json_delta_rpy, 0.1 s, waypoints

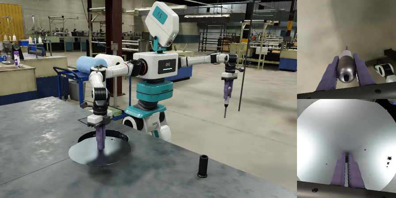R 325 -722 881, 0 0 -100, -26 96 0, 7. L 527 188 1005, 1 0 -100, -9 -100 0, 36. Base. Camera 1177 -1351 1409, -64 72 -27, 74 67 3

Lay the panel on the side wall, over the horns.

{"right": {"position": {"x": -15.9, "y": -7.3, "z": 0.0}, "rotation": {"roll": 0.2, "pitch": -0.3, "yaw": 0.0}, "grip": 0.00}, "left": {"position": {"x": 3.3, "y": -11.6, "z": 1.0}, "rotation": {"roll": 0.1, "pitch": 0.0, "yaw": 0.9}, "grip": 0.00}, "base": {"forward": 0.0, "left": 0.0, "turn_left": -1.8}}
